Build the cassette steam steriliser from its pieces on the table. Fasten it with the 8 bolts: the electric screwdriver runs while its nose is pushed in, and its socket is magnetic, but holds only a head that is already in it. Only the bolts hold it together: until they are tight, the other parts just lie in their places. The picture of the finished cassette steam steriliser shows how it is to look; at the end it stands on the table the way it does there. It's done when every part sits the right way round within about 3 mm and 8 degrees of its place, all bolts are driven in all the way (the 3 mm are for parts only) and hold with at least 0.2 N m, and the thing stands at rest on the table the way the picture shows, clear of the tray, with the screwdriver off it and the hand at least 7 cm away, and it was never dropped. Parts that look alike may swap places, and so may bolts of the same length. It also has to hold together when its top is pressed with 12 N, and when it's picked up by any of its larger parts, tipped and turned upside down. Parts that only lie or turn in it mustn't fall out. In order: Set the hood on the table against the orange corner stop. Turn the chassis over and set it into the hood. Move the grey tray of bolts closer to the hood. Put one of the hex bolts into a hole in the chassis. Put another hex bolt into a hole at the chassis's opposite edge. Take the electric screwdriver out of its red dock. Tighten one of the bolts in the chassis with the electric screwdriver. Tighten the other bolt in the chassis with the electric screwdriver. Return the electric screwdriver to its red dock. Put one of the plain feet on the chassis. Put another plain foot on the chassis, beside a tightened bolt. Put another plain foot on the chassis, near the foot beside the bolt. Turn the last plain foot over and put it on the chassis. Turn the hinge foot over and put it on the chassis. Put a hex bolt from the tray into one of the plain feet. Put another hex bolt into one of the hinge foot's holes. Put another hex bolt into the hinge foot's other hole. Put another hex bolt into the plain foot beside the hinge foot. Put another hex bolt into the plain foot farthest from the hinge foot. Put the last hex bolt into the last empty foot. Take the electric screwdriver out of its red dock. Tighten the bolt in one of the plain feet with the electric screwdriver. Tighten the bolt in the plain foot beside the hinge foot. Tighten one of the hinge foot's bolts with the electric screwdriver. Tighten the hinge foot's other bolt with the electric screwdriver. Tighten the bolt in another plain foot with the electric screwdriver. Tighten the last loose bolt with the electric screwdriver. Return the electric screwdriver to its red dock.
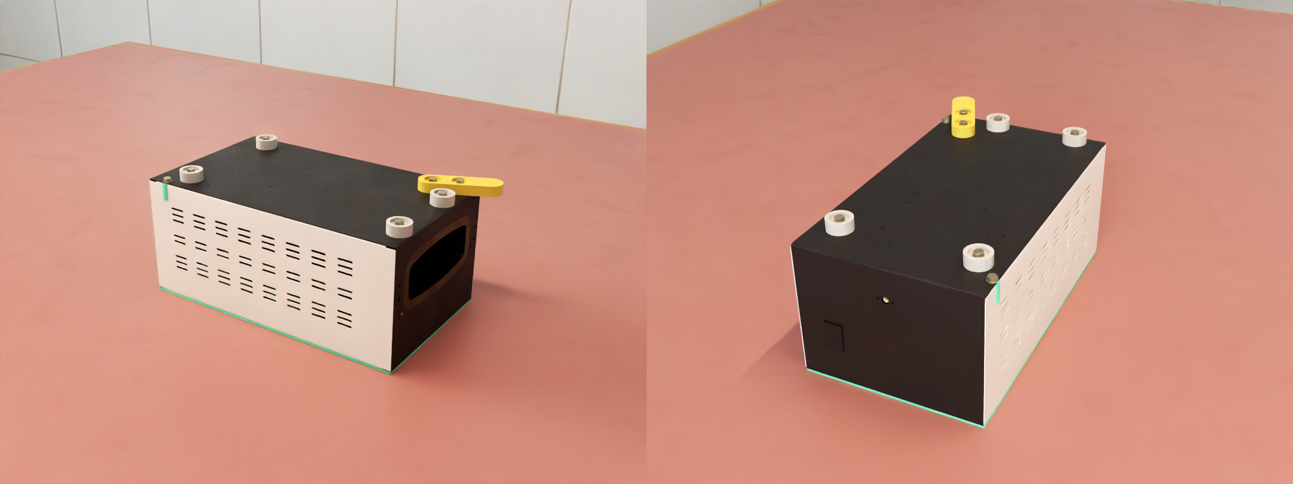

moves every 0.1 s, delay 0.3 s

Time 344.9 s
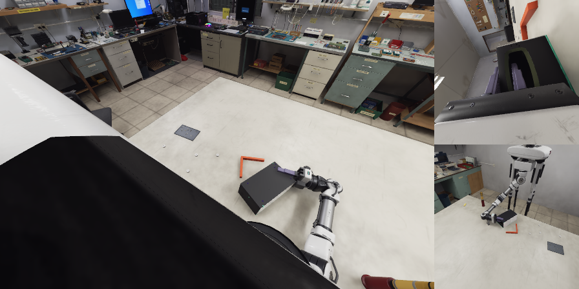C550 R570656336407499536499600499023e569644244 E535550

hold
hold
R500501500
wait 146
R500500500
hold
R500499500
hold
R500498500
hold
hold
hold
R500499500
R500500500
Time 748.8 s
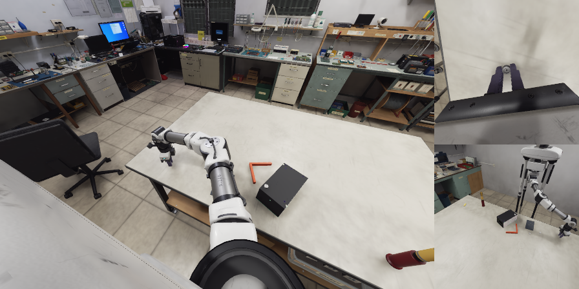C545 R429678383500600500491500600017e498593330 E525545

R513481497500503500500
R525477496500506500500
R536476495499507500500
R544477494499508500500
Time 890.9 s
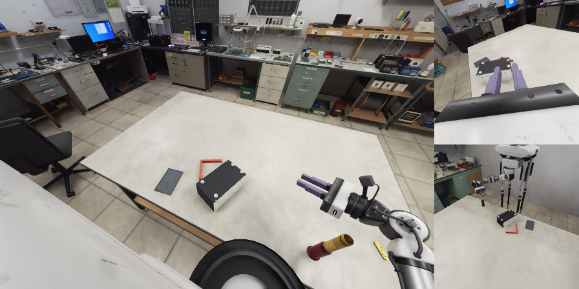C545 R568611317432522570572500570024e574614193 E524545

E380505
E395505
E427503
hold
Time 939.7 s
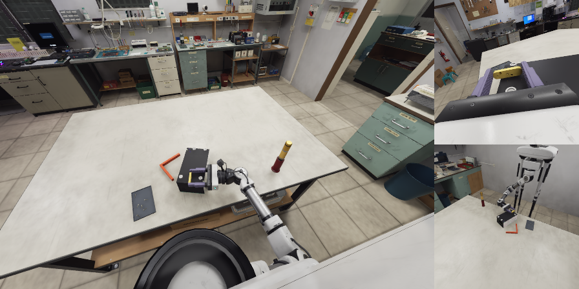C546 R467650334400500496496500600061e558642253 E483547

R500503500
R500502500
R500500500
hold
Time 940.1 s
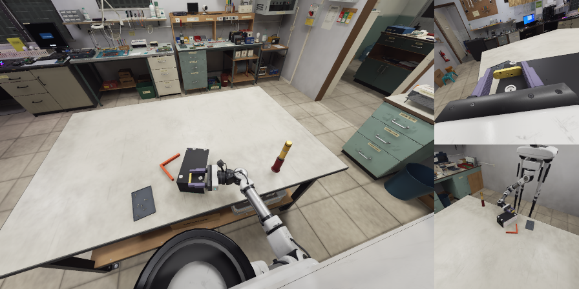C546 R467650335400500496496500600061e557642253 E483547

hold
hold
hold
hold
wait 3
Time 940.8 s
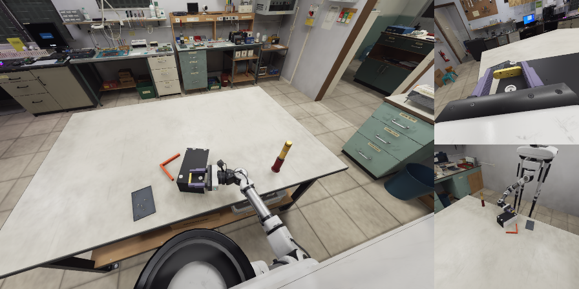C546 R467650334400500496496500600061e558642253 E483547

hold
hold
hold
R500500500500500500515
R500500500500500500507
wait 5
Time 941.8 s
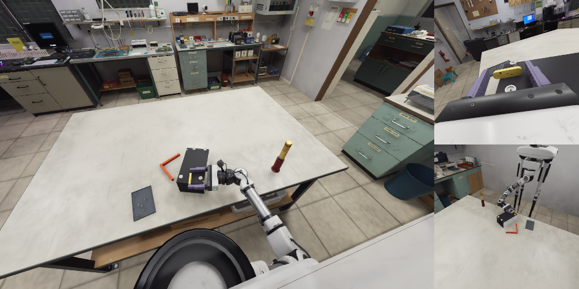C546 R467650334400500496496500600068e558642253 E483547

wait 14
R499500500500500498500
R499500500501500494500
R499500500501500487500
R499501500500500481500
R499501500500500477500
R499501500501500476500
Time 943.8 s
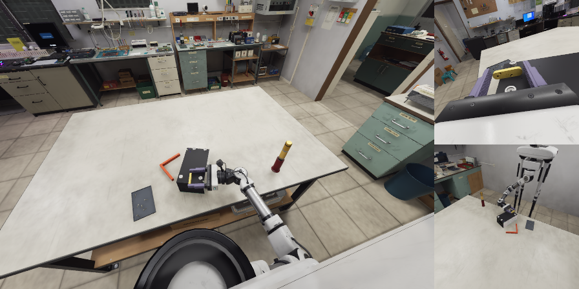C546 R466650334400507496496500600068e561638254 E483547

R499501500501500475500
R500501500501500474500
R500501500501500475500
R499501500501500475500
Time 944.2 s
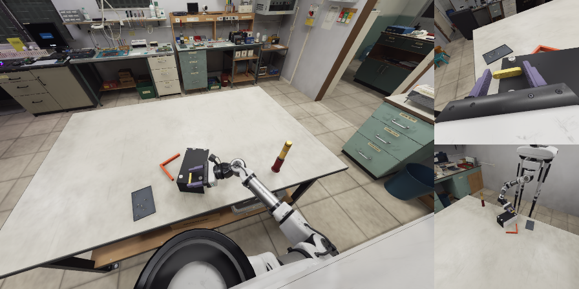C546 R466651335408540496496500600068e572619264 E483547

R499502500501500474500
R499502499501500474500
R499501499501500475500e482448541
R500501500501500475500
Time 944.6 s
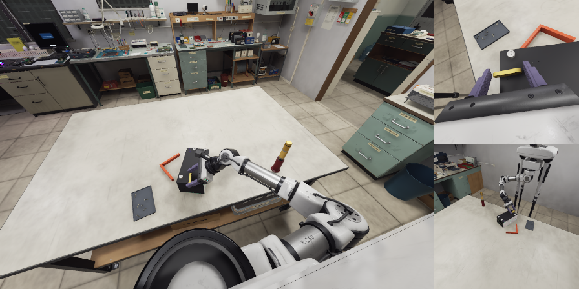C546 R465651335430571497496500600068e575592281 E483547

R501502500501500475500
R500503500501501475500
R500501501501501475500
R501501500501500474500
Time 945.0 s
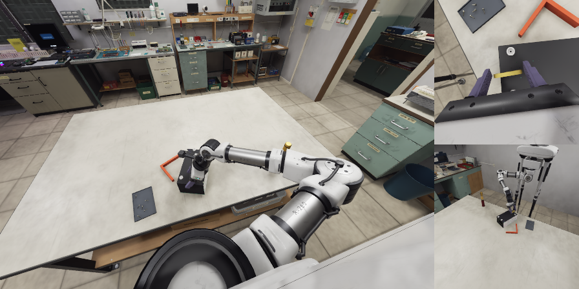C546 R465654335461592499496500600068e564574299 E483547

R501501500501500475500
R500501500501500477500
R500500500500500482500
R500500500500500487500
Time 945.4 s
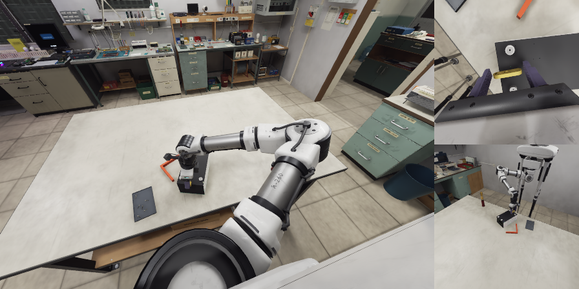C546 R465655334497600500496499600068e545561315 E483547

R500500500500500493500
hold
hold
hold
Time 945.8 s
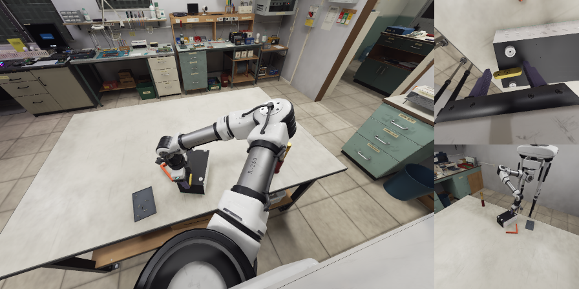C546 R465655335521598501496500600068e533557322 E483547

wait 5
R500498500500500500493
hold
hold
hold
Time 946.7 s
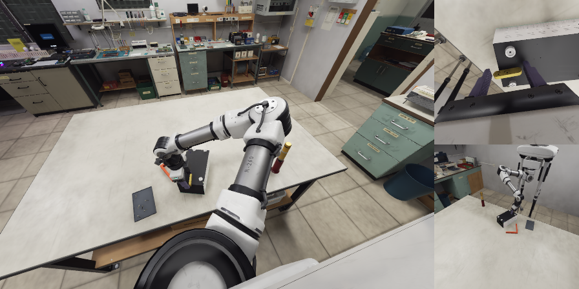C546 R465655334522598501496500600068e532557322 E483547

R500500500500500500493
hold
R500500500500500500493
hold
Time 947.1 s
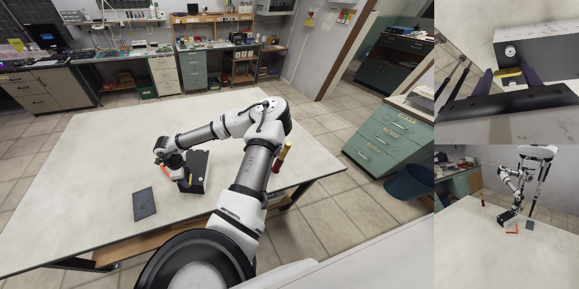C546 R465655335522598501496500600061e532557322 E483547

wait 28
R500500500
R500498500
R500495500
R500494501501500500493
R500492501501500503493
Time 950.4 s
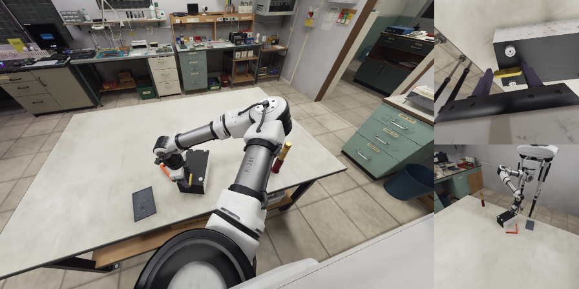C546 R465654335522598501496500600061e532557322 E483547

R500490500500500507500
R500503500500500498500
R500507500
R499504500500500497493
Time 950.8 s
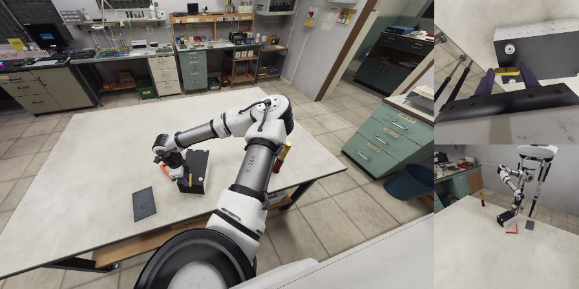C546 R465651334519598501496500600054e536555319 E483547

hold
R501499500500500500493
hold
R499501500500500500493
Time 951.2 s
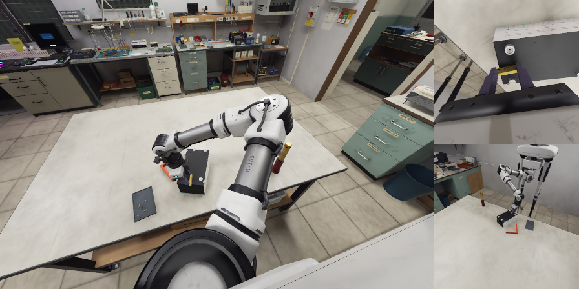C546 R465652334522597501497500600040e533556321 E483547

hold
R500500500500500500493
hold
R500500500500500500493
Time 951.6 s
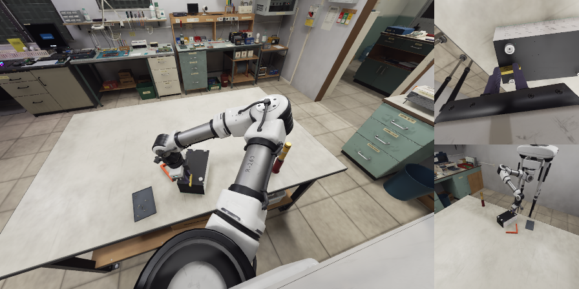C546 R465653334522597501497500600026e533556321 E483547

hold
R500500500500500500496
hold
R500500500500500500497
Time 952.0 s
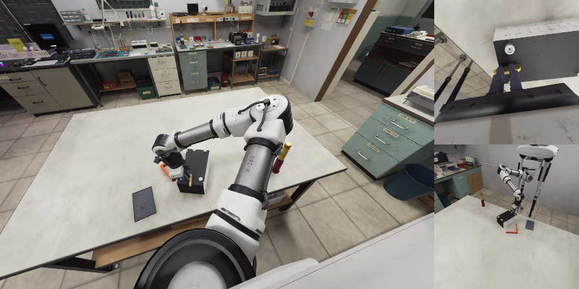C546 R465653334522597501497500600012e533556321 E483547

hold
hold
hold
hold
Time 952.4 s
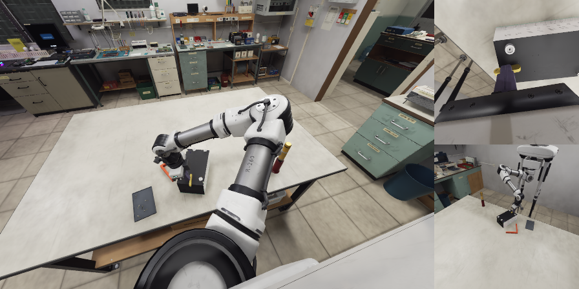C546 R465652334522597501497500600000e533556321 E483547

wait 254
R500499500
R500497500
R500495500
R501493500
R503492500500499498540
R505492500500499496540
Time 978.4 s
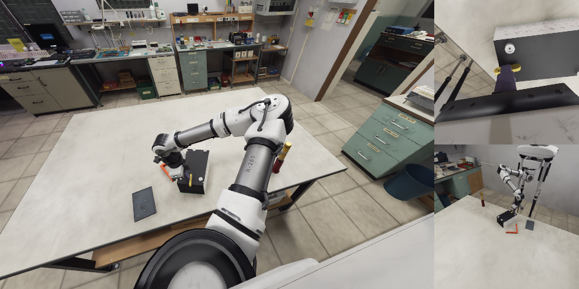C546 R465651334522598501497500600000e533555321 E483547

R506492500500500495540
R506492500501500495540
R505493500501500496540
R503495499500500497540e500502500
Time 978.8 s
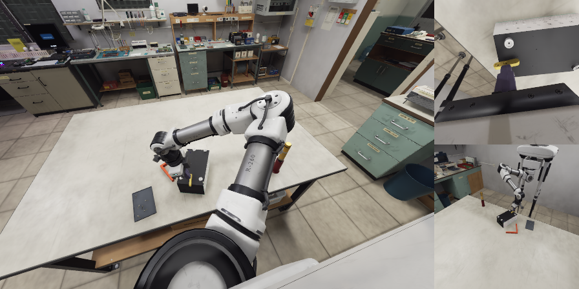C546 R467648334527596501496500600011e532552320 E483547

R502497500500500498535
hold
hold
hold
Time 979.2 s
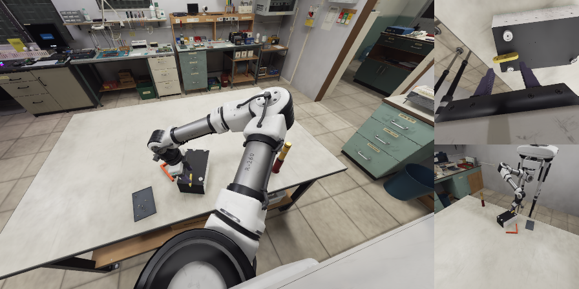C546 R469645334531595502496499600068e531551320 E483547

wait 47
R500501500
R499504499
R497509499
R495514500
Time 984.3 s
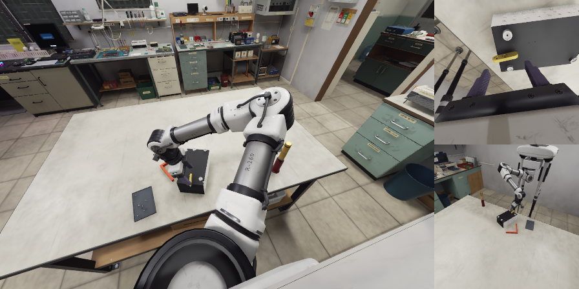C546 R469645334531595502496499600075e531551320 E483547

R494517500
R496516499
R498513500
R500509501
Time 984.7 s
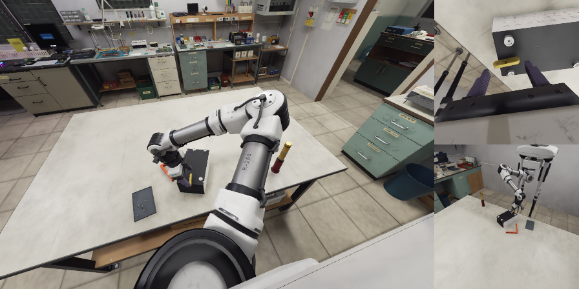C546 R467650334531595502496499600075e529554323 E483547

R500506500
R500504500
hold
R500501500
